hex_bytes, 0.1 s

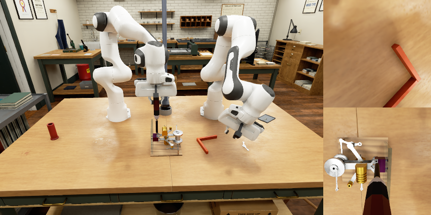R -31 377 850, -1 100 0, -100 -1 -2, 28. L 350 538 795, -38 91 16, -83 -42 37, 34. Camera 674, -1 43 90, 100 1 0

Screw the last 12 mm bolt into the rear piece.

800801800800800800FFF7CE7E28178248018E393C
